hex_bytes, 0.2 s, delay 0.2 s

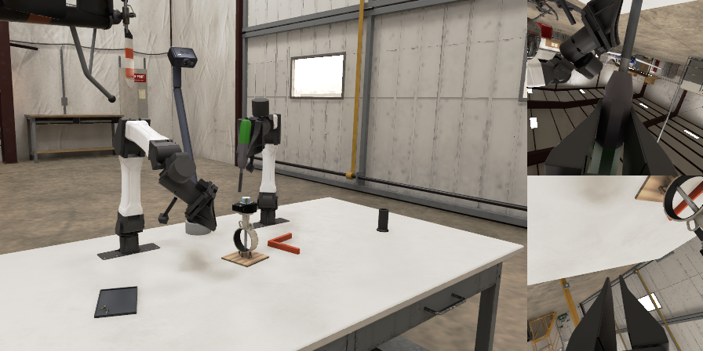R -138 348 1169, 77 62 14, 5 -28 96, 12. L -60 163 1314, -30 19 -93, 95 5 -30, 30. Camera 511, 0 17 99, 100 -2 0

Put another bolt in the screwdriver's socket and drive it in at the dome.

8537057BF8C585A97ED8194775DA137E7896685BAC
